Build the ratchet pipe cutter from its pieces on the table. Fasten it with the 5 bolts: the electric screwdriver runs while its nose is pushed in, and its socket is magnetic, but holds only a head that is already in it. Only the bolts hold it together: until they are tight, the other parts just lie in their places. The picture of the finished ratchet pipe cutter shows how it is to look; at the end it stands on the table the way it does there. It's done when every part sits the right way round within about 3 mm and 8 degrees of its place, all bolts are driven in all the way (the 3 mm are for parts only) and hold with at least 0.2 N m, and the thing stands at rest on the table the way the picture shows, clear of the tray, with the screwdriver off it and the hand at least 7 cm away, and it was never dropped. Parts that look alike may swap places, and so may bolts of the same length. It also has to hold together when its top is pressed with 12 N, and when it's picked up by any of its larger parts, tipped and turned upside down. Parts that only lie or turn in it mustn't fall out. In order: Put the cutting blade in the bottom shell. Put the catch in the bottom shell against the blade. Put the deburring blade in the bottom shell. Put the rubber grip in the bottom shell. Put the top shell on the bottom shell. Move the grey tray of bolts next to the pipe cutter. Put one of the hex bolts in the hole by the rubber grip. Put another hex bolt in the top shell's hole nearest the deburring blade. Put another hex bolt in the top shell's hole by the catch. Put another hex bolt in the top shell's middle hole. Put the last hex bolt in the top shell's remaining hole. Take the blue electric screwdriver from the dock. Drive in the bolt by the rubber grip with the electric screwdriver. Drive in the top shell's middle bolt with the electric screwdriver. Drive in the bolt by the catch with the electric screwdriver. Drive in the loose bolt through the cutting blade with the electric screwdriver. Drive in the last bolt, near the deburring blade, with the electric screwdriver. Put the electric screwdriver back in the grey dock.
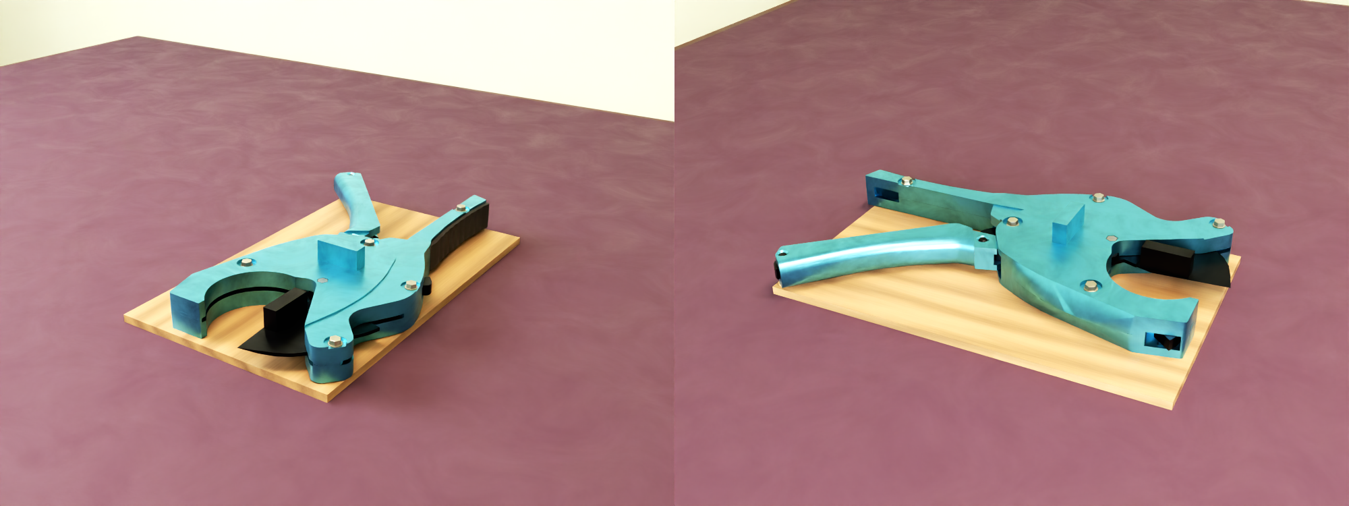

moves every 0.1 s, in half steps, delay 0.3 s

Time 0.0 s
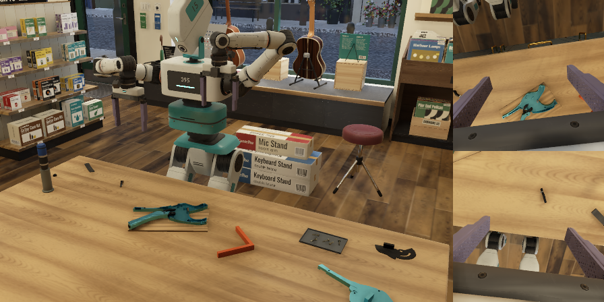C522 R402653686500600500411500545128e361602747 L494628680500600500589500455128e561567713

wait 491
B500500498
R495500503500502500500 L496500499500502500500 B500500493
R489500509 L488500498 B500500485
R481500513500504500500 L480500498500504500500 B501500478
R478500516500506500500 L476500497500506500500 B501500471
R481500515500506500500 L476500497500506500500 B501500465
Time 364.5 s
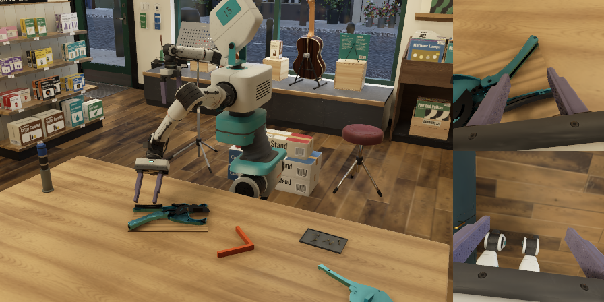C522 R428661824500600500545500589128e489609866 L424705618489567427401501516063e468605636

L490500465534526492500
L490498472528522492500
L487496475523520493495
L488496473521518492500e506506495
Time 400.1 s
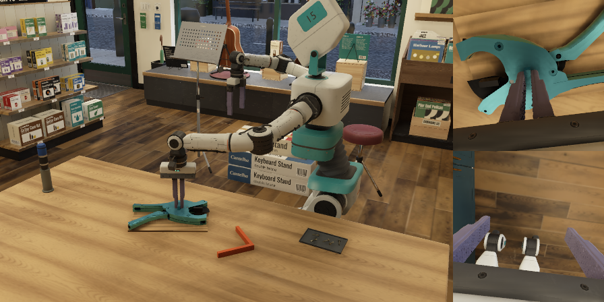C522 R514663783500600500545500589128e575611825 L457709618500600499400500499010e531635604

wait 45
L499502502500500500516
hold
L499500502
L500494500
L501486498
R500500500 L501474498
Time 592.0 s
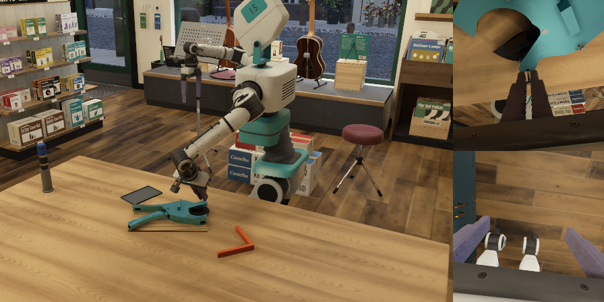C522 R456657812500600500546500589128e517605854 L480707633525582552411499545008e522610618

hold
hold
hold
hold
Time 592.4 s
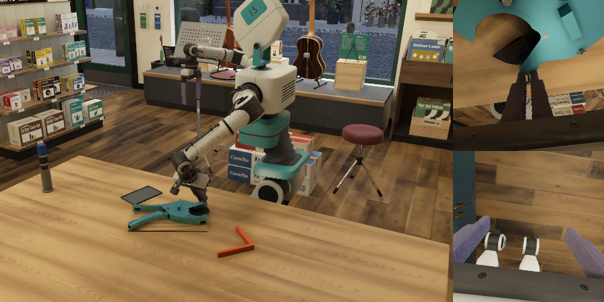C522 R456659812500600500546500589128e517607854 L480708632525582552411499545008e522612618

hold
L500500500500500500514
L500500500500500500508
hold
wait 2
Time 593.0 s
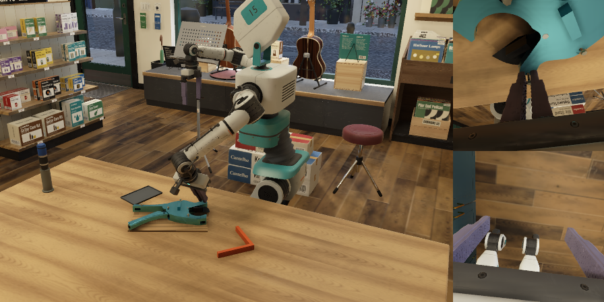C522 R456659812500600500546500589128e517607854 L480709633525582552411499545008e522612618

hold
hold
L500496500
L500492500
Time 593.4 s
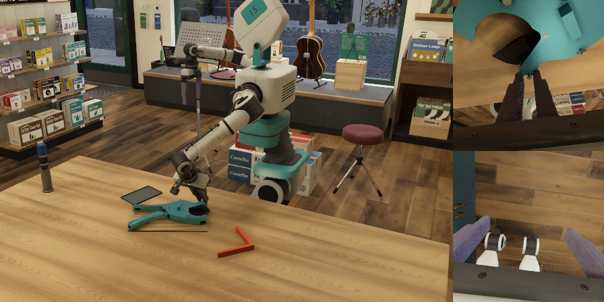C522 R456659812500600500546500589128e517607854 L480709633525582552411499545016e522612618

L500484500
L500478500
L500478500
L500484500
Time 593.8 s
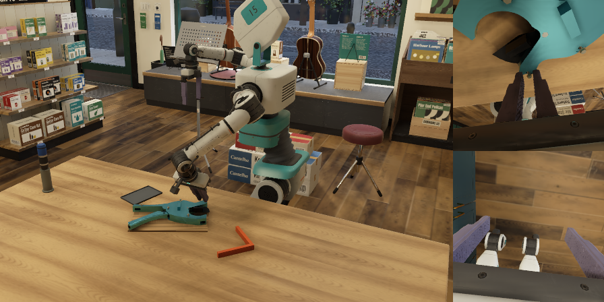C522 R456659812500600500546500589128e517607854 L480707633525582552411499545016e522611618

L502492501
hold
hold
hold
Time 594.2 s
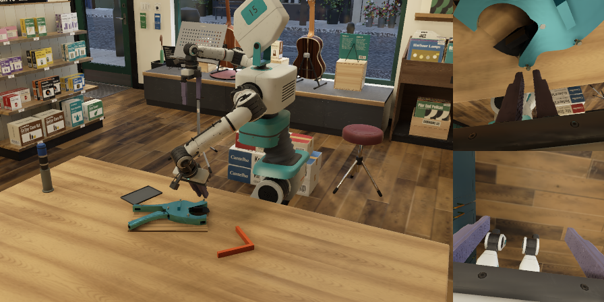C522 R456659812500600500546500589128e517607854 L480703633525582552411499545016e524610619

hold
hold
hold
hold
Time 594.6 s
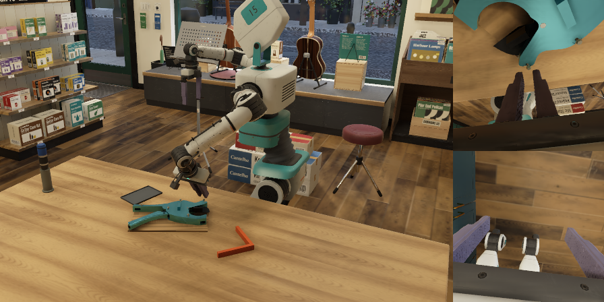C522 R456659812500600500546500589128e517607854 L480703633525582552411499545016e524609619

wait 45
L500500500500500500505
L494494498497498501500
L487488496495492503509
L473476493492484504500
L455464490488476505518
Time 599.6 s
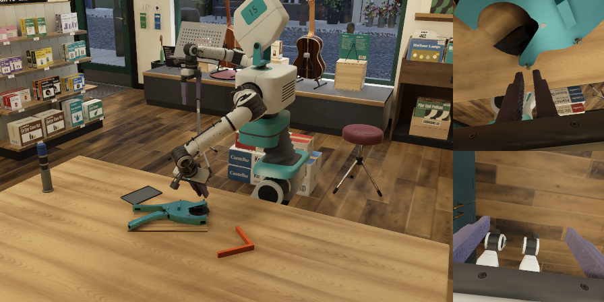C522 R456659812500600500546500589128e517607854 L480703633525582552411499545016e524609619

L440454483484470505500
L435446479479464506509
L434442477477460505500
L431444474478460503508
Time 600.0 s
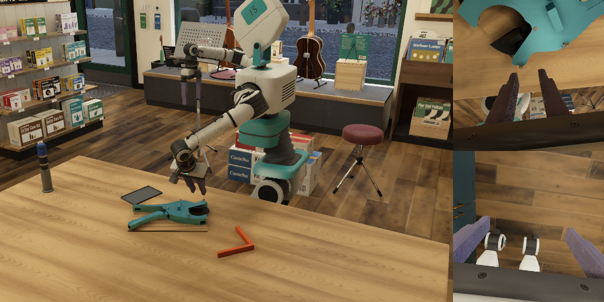C522 R456659812500600500546500589128e517607854 L474698631517585549406499534034e526607619

L427444473477460501500
L425440472477460499504
L426438474477460499500e462464513
L428440477478460497500
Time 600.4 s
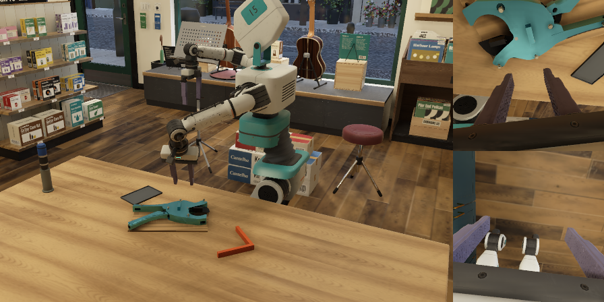C522 R456659812500600500546500589128e517607854 L460686626502593537400500507051e527601621

L428442477477460495500
L426442474477460493500
L433446474482464492500
L440452477483470493500
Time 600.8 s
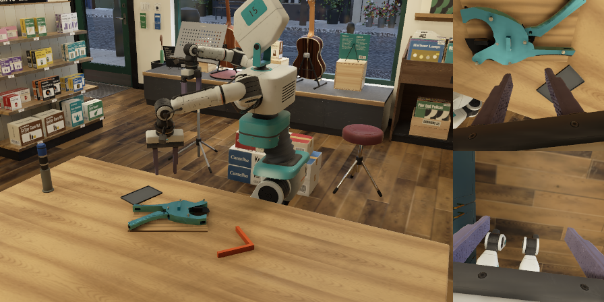C522 R456659812500600500546500589128e517607853 L444673620495598520403500477055e519593624

L457464484487478494500
L475478492492484498500e469490513
L489490496
hold
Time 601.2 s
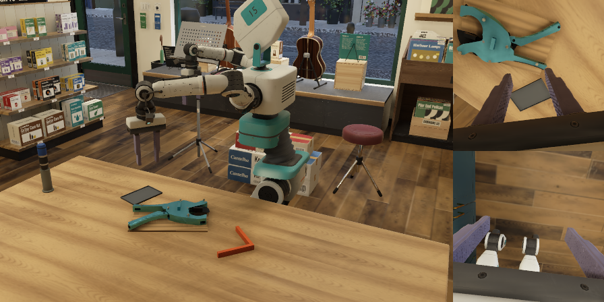C522 R456659812500600500546500589128e517607853 L429661615499600504412501452055e504590627

L500500500500500500500
L500500500
hold
hold
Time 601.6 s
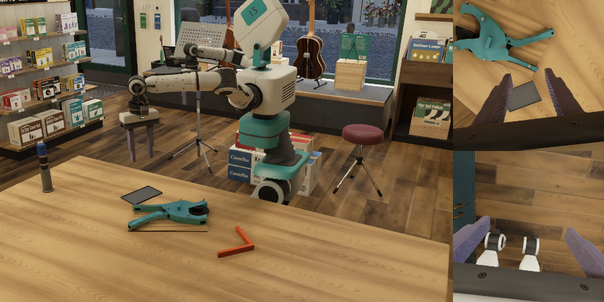C522 R456659812500600500546500589128e517607853 L426658614500600501416500445055e500589628

hold
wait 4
B504500500
B512500500
B521500500
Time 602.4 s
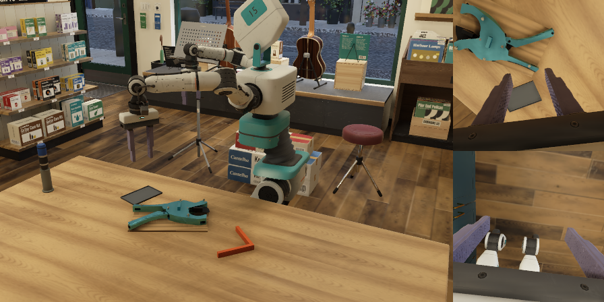C522 R456659812500600500546500589128e517607853 L426658614500600500416500445055e499589629

B529500501
B536500501
L501500498 B543500501
L498500499 B549500500
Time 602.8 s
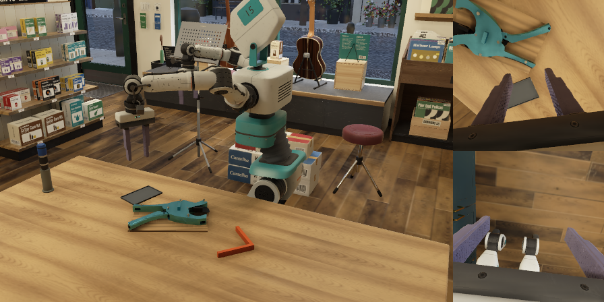C522 R451659815500600500546500589128e513607856 L420658616500600501416500445055e495589631

L497500501 B555500501
L499502502 B560500501
R498500499 B564500501
L500500500 B567500501
